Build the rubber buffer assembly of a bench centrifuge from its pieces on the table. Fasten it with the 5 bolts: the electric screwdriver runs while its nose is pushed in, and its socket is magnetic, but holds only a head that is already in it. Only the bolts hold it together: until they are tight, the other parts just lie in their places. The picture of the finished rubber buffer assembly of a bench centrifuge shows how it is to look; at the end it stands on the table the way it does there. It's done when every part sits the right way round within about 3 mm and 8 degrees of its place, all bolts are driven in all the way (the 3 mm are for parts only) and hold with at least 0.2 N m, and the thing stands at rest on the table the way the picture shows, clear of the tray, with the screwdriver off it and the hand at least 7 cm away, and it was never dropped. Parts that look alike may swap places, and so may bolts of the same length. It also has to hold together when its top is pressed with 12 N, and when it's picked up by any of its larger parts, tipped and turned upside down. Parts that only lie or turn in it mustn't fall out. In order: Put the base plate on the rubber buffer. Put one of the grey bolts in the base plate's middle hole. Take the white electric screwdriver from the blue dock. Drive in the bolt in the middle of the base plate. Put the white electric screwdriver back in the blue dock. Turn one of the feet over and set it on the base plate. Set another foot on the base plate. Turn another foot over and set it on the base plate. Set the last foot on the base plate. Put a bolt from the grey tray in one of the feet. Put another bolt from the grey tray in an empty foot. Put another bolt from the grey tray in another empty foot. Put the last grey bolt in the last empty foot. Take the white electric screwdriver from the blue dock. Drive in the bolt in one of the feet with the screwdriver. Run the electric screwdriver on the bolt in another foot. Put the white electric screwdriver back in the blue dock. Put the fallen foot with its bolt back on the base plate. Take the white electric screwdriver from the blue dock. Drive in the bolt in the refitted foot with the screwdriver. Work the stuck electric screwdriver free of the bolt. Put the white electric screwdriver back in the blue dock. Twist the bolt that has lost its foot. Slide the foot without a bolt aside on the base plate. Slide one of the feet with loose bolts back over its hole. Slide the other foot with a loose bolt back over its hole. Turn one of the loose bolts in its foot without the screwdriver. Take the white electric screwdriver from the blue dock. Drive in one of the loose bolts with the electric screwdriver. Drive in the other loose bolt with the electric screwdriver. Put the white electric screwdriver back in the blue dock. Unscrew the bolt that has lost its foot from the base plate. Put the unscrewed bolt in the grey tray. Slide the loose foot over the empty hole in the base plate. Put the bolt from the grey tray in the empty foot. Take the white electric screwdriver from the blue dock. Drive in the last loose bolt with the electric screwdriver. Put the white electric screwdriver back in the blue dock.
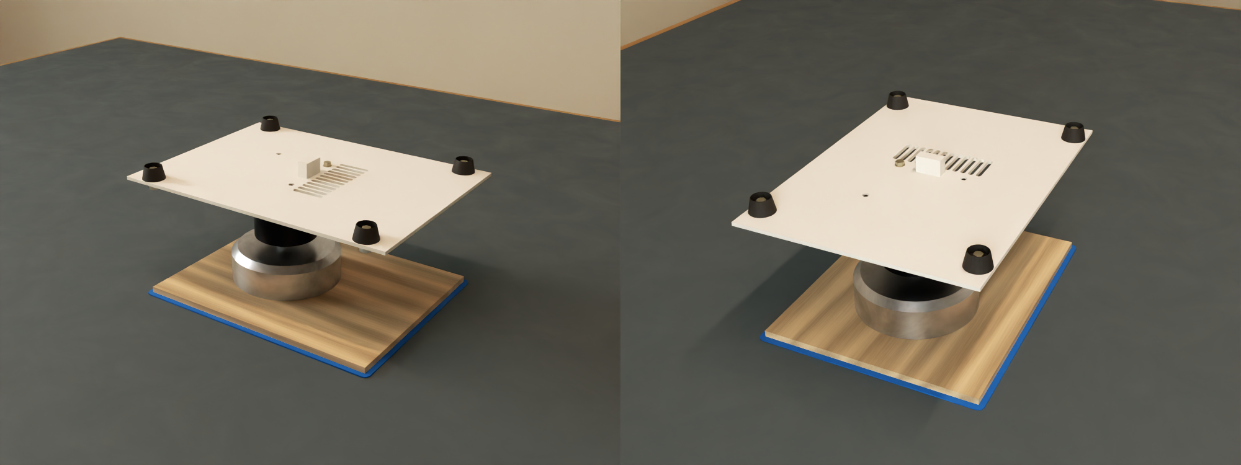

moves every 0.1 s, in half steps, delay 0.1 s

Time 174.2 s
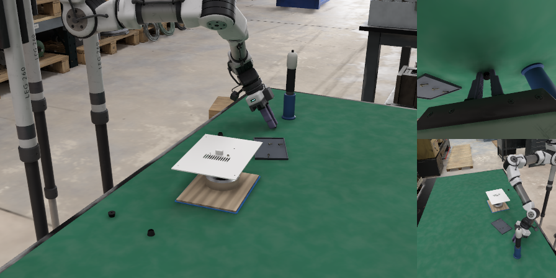C524 R549669653547586483532501595016e502563593

R501486498
R499476494500502503500
R498466489502504507500
R496454479506510512500
R497444468508514519500
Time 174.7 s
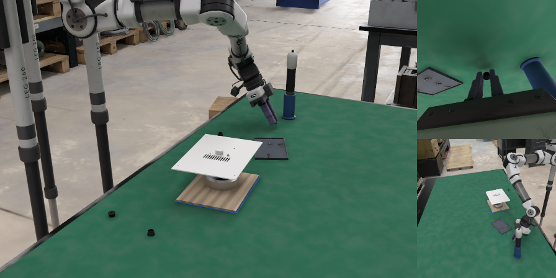C524 R548663652544588483534501594016e501558590

R491434448512520527500
R483430432516524535500
R477434415521530541500
R474440405526532545500
R476448399529534545500
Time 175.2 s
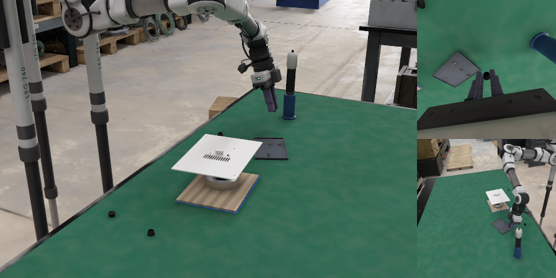C524 R545647636516598490552500585016e492549570

R474456398531534541500
R473468397534532541500
R470476394537532538500
R472482391538532536500
R473484387539534535500
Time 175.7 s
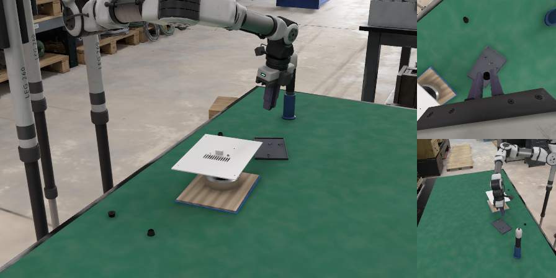C524 R538637611483597519574500568016e476556547

R474490385541534531500
R473496387544532528500
R471506393542530524500
R473510400542530521500
R476512412535526517500
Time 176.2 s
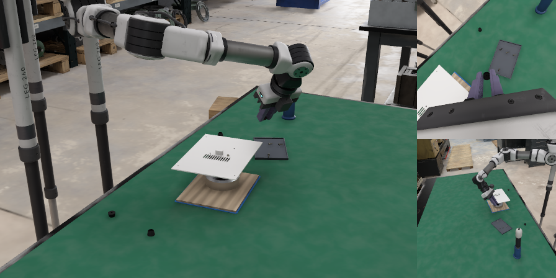C524 R532636583472577557590500544016e460572533

R481512423529520512500
R485512444518512509500
R489512462511506506500
R492508481
R496504492500502500500
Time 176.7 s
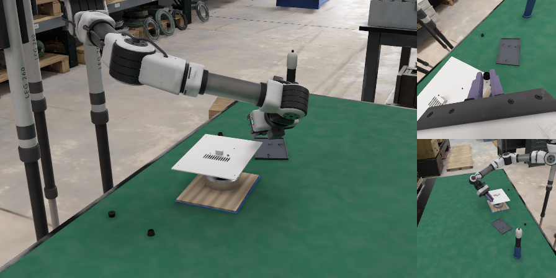C524 R528638567475562574595500532016e455581531

hold
R500500500500500500500
hold
hold
hold
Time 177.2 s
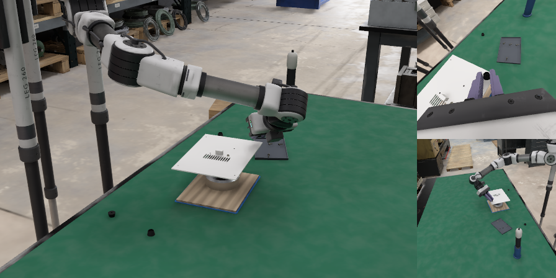C524 R528639567475562575595500532016e455581531

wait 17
R500502500
R499506502
R498514503
R498520503
R499522502e502504501
R500514500
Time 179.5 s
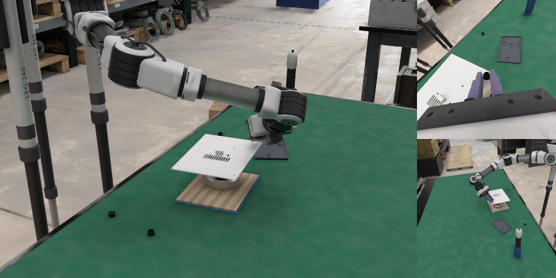C524 R527642567475562575595500532016e455582531

R500506500500500500514
R500502500500500500510
R500502500
hold
hold
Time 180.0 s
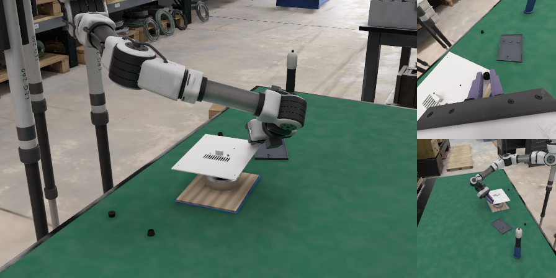C524 R527643567475562575595500532026e455582531

hold
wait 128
R501496498
R501494498
R500490500
R498486506
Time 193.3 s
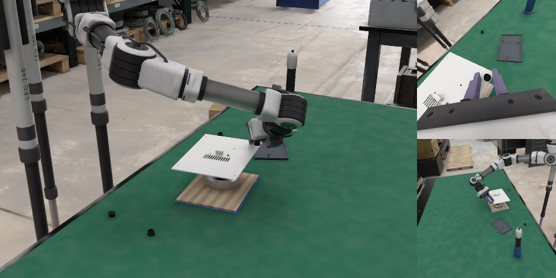C524 R528642567475562575595500532026e455582531

R495480516497500498500
R487480533488500496500
R479480554478500493500
R472482574468500489500
R468486591458500486500
